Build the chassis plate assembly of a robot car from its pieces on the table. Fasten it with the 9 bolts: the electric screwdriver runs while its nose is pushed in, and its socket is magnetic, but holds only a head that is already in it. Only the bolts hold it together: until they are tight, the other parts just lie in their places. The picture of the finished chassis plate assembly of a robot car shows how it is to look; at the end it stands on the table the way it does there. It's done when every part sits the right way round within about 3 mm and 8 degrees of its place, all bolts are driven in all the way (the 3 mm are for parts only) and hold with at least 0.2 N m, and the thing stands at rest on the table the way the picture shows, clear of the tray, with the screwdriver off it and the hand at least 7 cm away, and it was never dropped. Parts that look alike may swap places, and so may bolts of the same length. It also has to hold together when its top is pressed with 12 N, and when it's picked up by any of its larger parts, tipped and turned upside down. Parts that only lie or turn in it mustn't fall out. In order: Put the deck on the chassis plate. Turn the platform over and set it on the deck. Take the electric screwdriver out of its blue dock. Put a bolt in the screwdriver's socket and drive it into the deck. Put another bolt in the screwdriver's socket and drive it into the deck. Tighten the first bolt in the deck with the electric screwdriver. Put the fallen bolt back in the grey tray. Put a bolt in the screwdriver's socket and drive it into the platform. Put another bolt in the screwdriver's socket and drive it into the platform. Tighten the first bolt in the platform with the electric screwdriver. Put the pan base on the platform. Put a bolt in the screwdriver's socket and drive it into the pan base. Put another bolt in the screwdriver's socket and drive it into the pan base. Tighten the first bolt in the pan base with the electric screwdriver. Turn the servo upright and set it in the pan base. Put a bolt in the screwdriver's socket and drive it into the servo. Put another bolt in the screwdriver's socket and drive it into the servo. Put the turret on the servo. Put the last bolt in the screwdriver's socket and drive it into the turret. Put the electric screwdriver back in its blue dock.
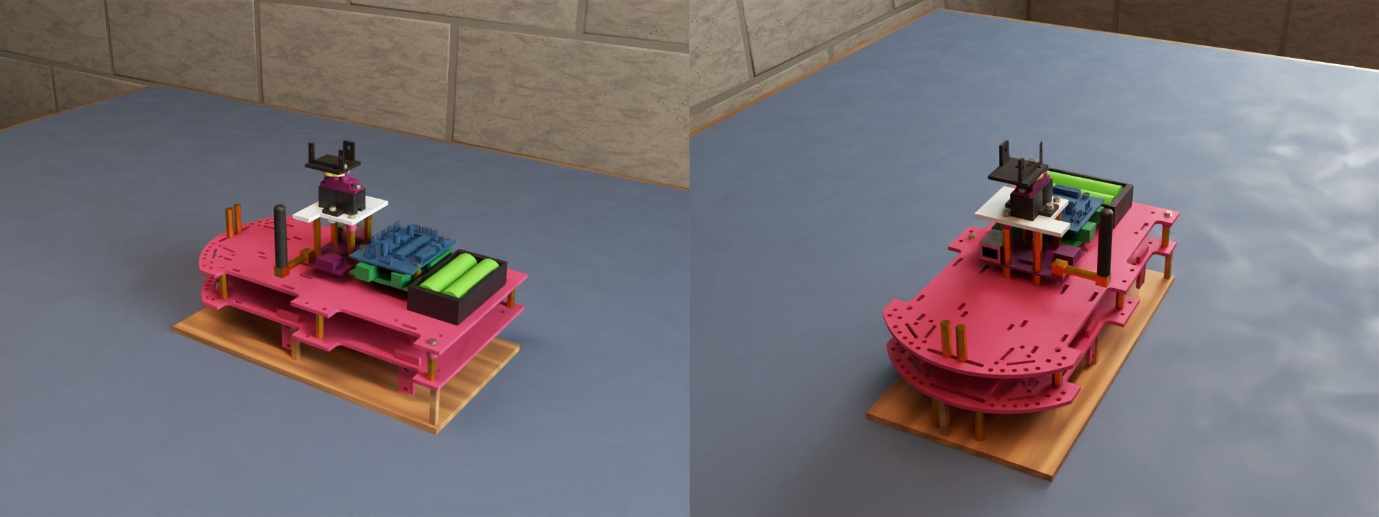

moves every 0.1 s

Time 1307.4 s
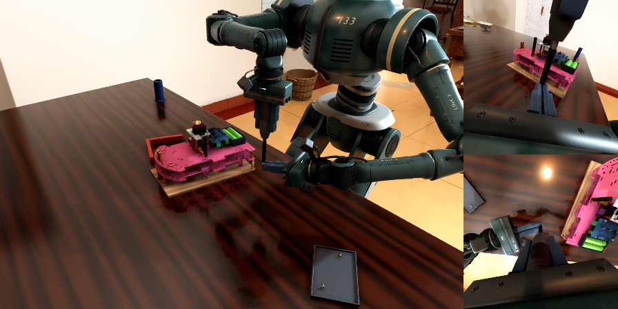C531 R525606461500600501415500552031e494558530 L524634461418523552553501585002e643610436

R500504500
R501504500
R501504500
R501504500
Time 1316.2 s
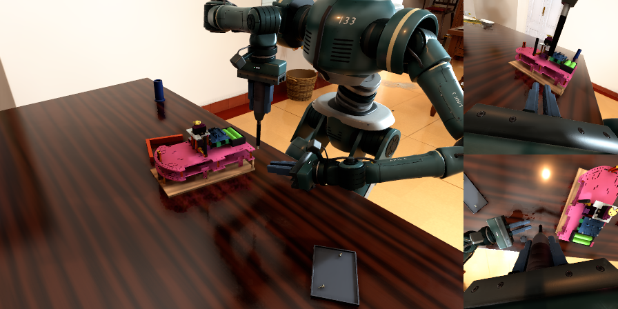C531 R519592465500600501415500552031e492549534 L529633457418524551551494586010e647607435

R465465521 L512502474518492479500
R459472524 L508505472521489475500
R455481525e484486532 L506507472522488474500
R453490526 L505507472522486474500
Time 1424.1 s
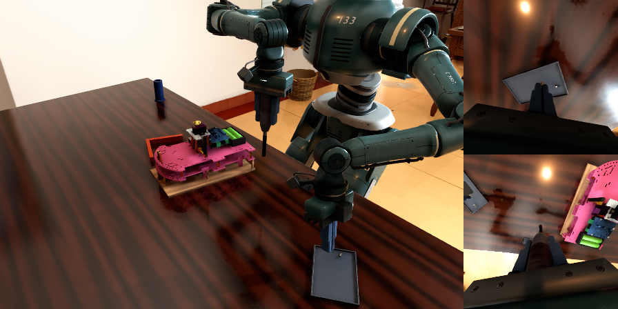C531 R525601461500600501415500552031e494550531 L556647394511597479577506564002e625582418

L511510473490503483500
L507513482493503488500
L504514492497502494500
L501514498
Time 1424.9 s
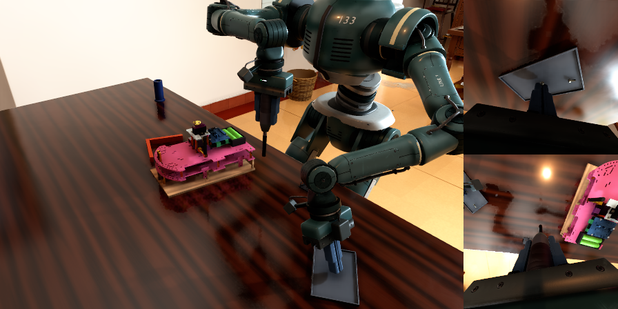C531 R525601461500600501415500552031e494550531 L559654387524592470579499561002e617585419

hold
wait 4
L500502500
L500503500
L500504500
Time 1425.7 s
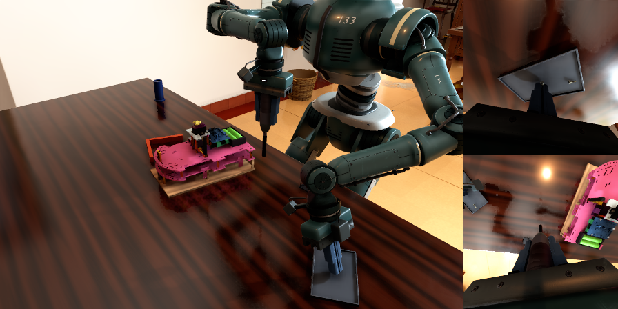C531 R525601461500600501415500552031e494551531 L559655387524592470579499561002e617585419

L500503500
L500503500
L500504500
L501504500
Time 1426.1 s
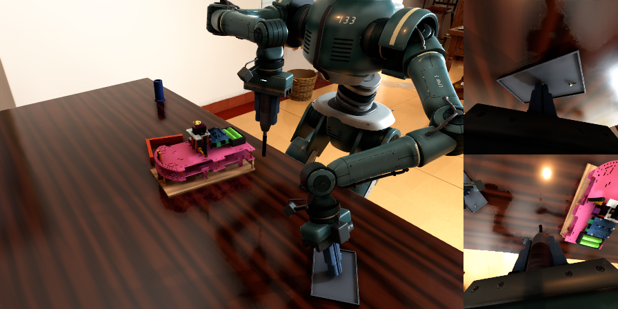C531 R525601461500600501415500552031e494550531 L559656387524592470579499561002e617586419

L500500500
hold
hold
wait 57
L501500500500500500514
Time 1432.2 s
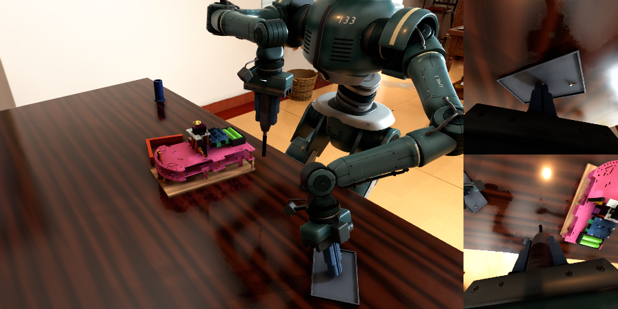C531 R525601461500600501415500552031e494550531 L559656387524592470579499561002e617586419

L501500500500500500508
hold
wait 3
L500499500
L499494500
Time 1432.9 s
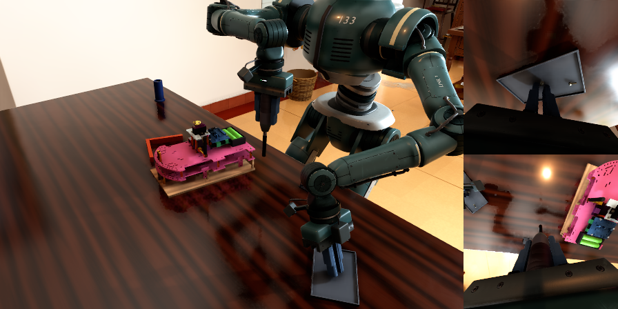C531 R525601461500600501415500552031e494550531 L559656387524592470579499561009e617586419

L499489500502500501500
L500488500507500505500
L500489501512500509500
L500491501515499512500
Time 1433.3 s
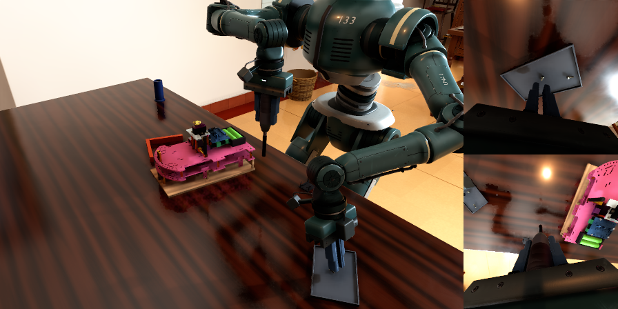C531 R525601461500600501415500552031e494551531 L559651387518596479579499561009e620583418

L499491501516500513500
L499493500513500511500
L500495500509500507500
L500498501505500504500
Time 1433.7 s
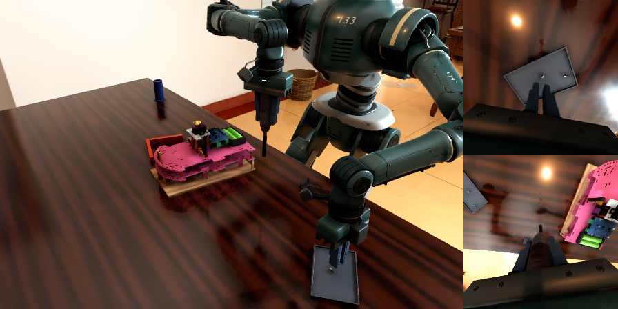C531 R525601461500600501415500552031e494551531 L559648387503600498579499561009e626582418

hold
hold
hold
hold
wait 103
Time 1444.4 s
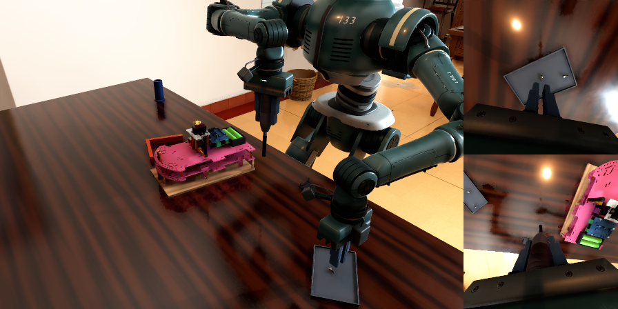C531 R525601461500600501415500552031e494551531 L559648387501600499579499561009e626582418

L501507499500503500500
L501515498500506500500
L501519499500505499500
L501517500
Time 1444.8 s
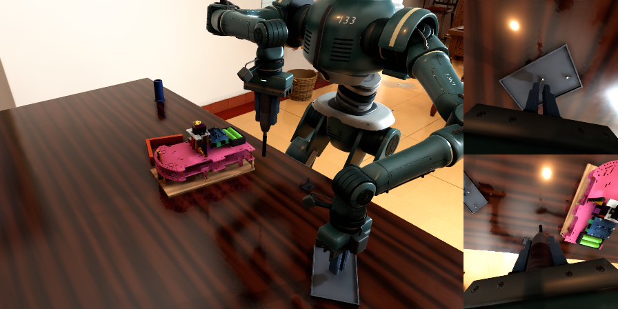C531 R525601461500600501415500552031e494550531 L559654387502600500583499556009e625584418

L500512500500501500500
L500507500
L500503500
L500501500
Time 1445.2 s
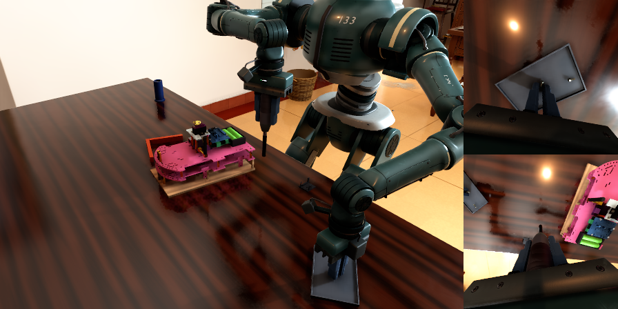C531 R525601461500600501415500552031e494550531 L559657387502600500583499556009e624585418

L500500500500500500491
hold
hold
hold
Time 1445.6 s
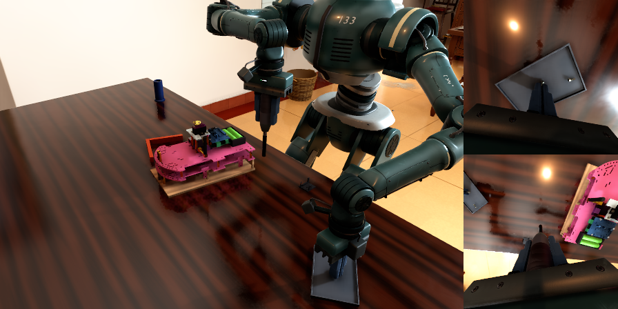C531 R525601461500600501415500552031e494550531 L559657387502600500583499556002e624585418

hold
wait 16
L500499500
R500497501 L500491500
R500495502 L499481501500500501500
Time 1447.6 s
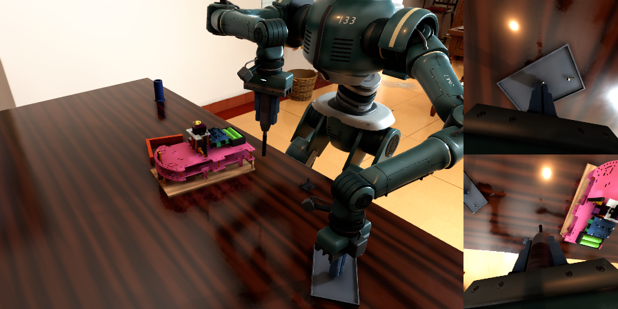C531 R525600461500600501415500552031e494550531 L559654387502600500583499556002e625585418

R500496502 L495474511503498505500
L490472524507496511500
L485480538512494517500
L480490548516492521500
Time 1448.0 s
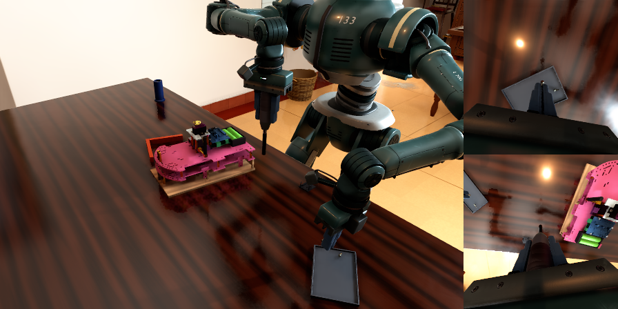C531 R525600462500600501415500552031e494550531 L554645399482598511578507562002e632582418

L478494554518491523500
L477493555519492524500
L477493555520492523500
L478493554521493523500
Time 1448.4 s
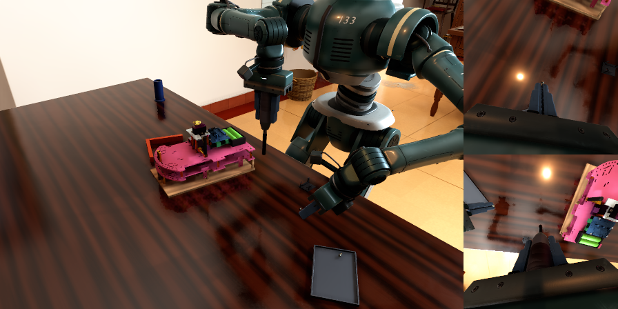C531 R525600462500600501415500552031e494550531 L544642422449580532567512574002e643584421

L478492554522494523500
L479491553522494522500
L480490552521494521500
L481491549521495520500
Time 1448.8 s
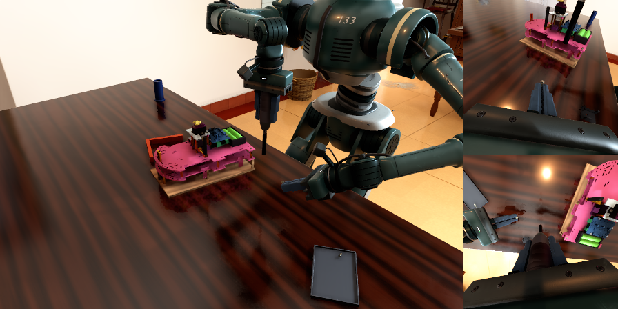C531 R525600462500600501415500552031e494550531 L535638445425547547556507582002e648591426

L484492541518497517500
L486492533514498513500
L485492525510499508500
L483493520506499505500
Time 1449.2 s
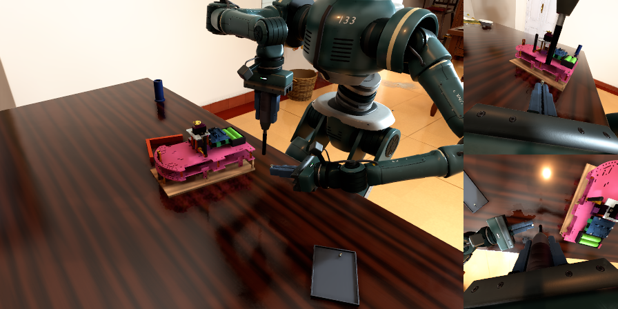C531 R525600462500600501415500552031e494550531 L529635458418524552553500585002e647604433

L484495513
L488496509
L493498504
hold
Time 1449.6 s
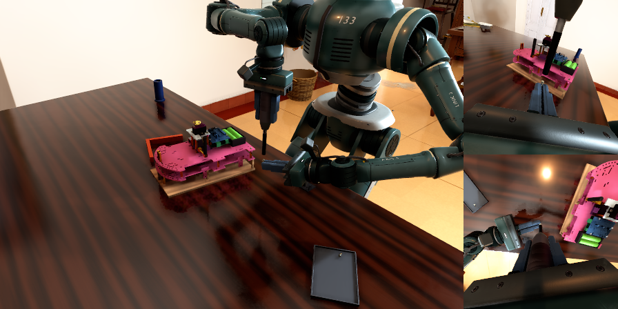C531 R525600462500600501415500552031e494550531 L524634461417523552553500585002e643607433

hold
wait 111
R500503500
R500509499
R500512499
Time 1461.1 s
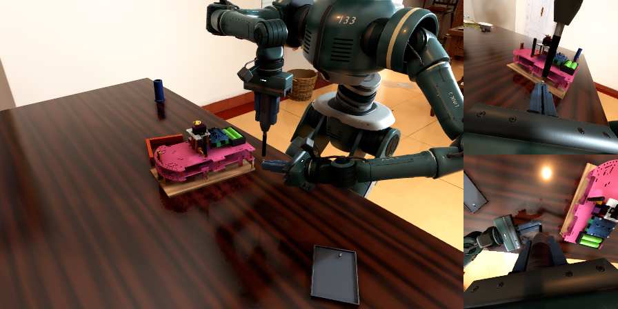C531 R525602462500600501415500552031e494551531 L524634461417523552553500585002e643607433

R500510500
R500508500
R500506500 L500499501
R500506500
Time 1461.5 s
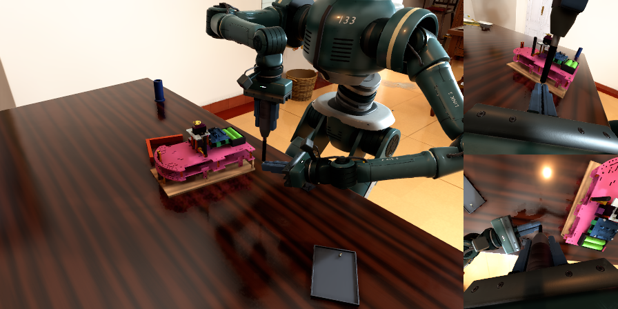C531 R525605461501600501415500552031e494553531 L524635461417524551553500585002e643606433

hold
hold
R500504500
hold
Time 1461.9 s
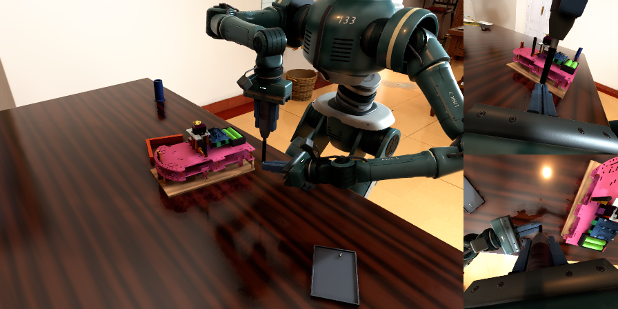C531 R525606462501600501415500552031e494553531 L524634461417523551553500585001e643606433

R500504500
hold
R500504500
hold
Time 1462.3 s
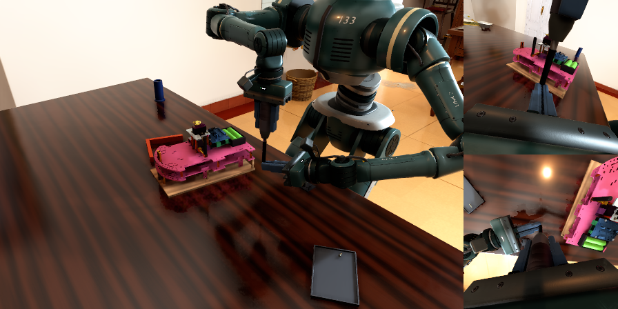C531 R525606461501600501415500552031e494553531 L524634461418523551553500585002e643606433

R501504500
L500498500
R501504499
hold
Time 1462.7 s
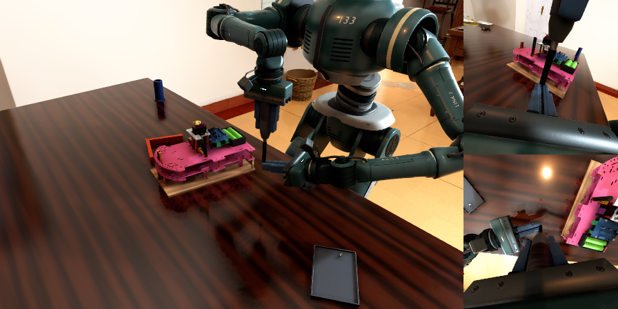C531 R525607461501600501415500552031e494553531 L524634461418523551553500585002e643606433

hold
hold
hold
hold
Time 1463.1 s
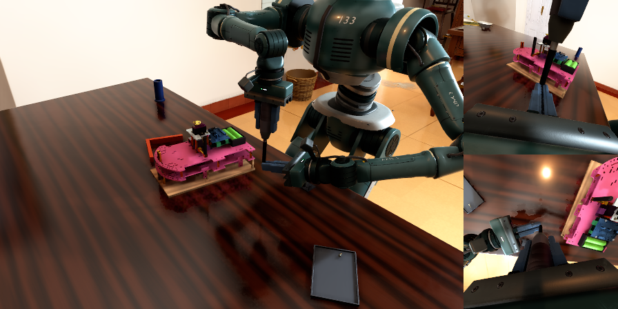C531 R525607461500600501415499552031e494553530 L524634461418524551553500585002e643606433

hold
hold
hold
hold
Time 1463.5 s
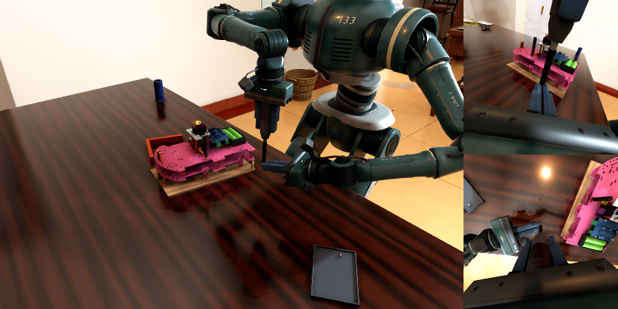C531 R525607461500600502415499552031e494553530 L524634461418523552553500585002e643606433

R500501500
R501499500
R501499500
hold
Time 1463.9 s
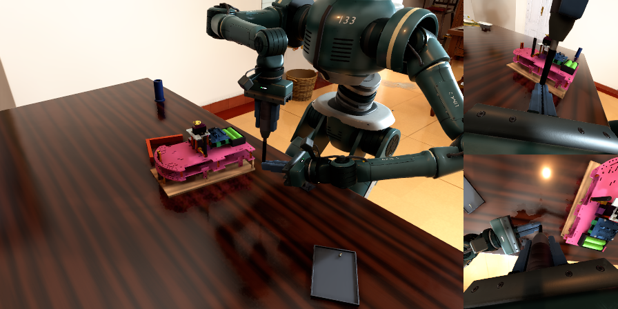C531 R525606461500600501415499552031e494553531 L524634461417523552553501585001e643606433

hold
hold
hold
hold
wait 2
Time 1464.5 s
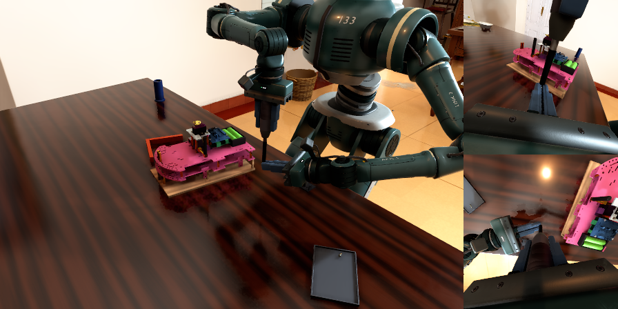C531 R525606461500600501415499552031e494553531 L524634461417523551553500585002e643606433

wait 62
L500499500500500501514
R500501500 L500499500500500501508
R500500500
R501499501
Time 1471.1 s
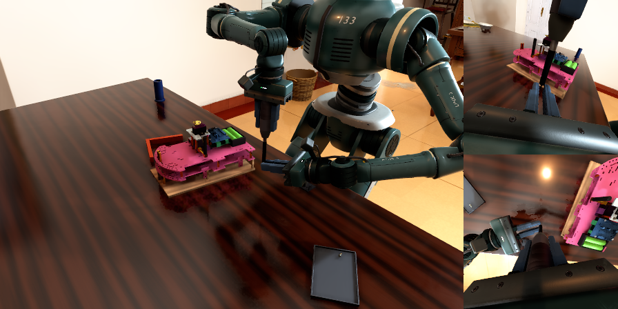C531 R525606461500600501415500552031e494553531 L524634461417523551553501585009e643607433

R501498500
R501495500
R500490500
R496481503 L506500497
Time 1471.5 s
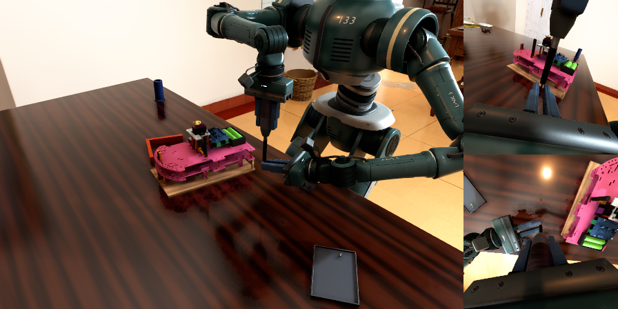C531 R525604461500600501415500552031e494552531 L524634461417522551553501585009e643607433

R491470507 L515498493498501499507
R482463513 L520498492490505498500
R474461519 L521500496480509497500
R467465525 L518503500472513495500
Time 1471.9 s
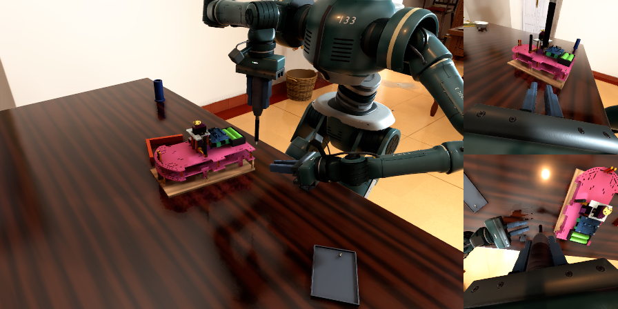C531 R518590467500600501415500552031e491545537 L531633459421532553559512580016e648599430

R464472529 L516505503470516494500
R460482531 L515505504471518494500
R458491532 L515505504472520494500
R457497532 L515505503473523494500
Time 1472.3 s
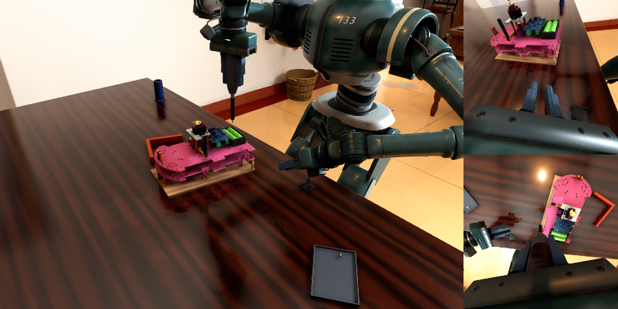C531 R501581480501600501415500552031e483543552 L538635460439561551578536551016e645589424

R457499532 L516505503475525494500e483492492
R461501529 L516506504478527493500
R468503525 L516506504479527492500
R479507516 L516507503480528492500
